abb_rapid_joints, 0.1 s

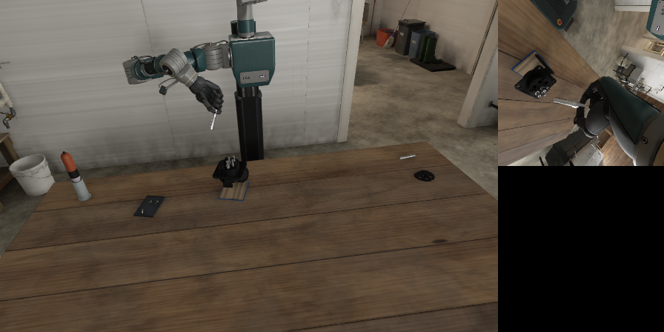R joints 90 69 -75 110 120 -71 -134, 510 -163 322, 70 44 -56, -71 49 -51, 0, tips 18 37 106, 18 57 107, 6 45 63, -10 43 56, -22 42 51. Torso joints 666. Base. Camera 1514 -135 761, -83 6 -56, 11 99 -6
MoveAbsJ [90.4,68.9,-74.8,109.8,119.9,-71.0,-133.7], vmax, fine, tool0;
g_MoveTo 0.0;
Set_thumb [18.0,36.8,106.0];
Set_index [18.5,57.2,107.3];
Set_middle [6.4,45.0,62.9];
Set_ring [-9.8,43.0,56.2];
Set_little [-22.2,41.6,50.6];
Set_torso [666.1];
Set_base [0.0,0.0,0.0];

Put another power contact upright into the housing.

MoveAbsJ [90.8,68.6,-74.3,109.4,120.2,-71.8,-133.3], vmax, fine, tool0;
Set_thumb [18.7,41.9,103.1];
Set_index [19.4,52.8,104.4];
Set_middle [6.4,44.8,63.2];
Set_ring [-9.8,43.1,56.1];
Set_little [-22.0,41.6,50.5];
Set_torso [637.6];
Set_base [0.0,0.3,0.0];
